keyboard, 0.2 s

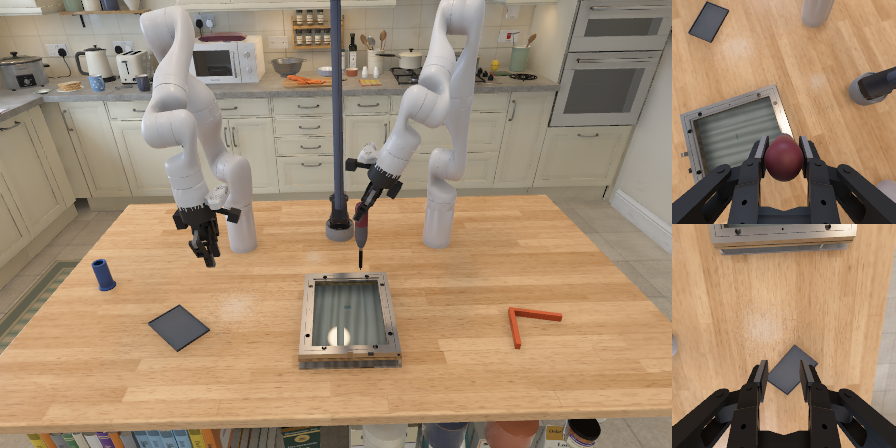R -309 572 816, 10 100 0, -3 0 -100, 36. L 58 530 942, -42 90 13, 31 1 95, 34. Camera 798, -1 52 86, 100 2 0

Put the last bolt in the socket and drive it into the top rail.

R> a3 f6 s2 j4 L> d11 f11 w3 e1 x34
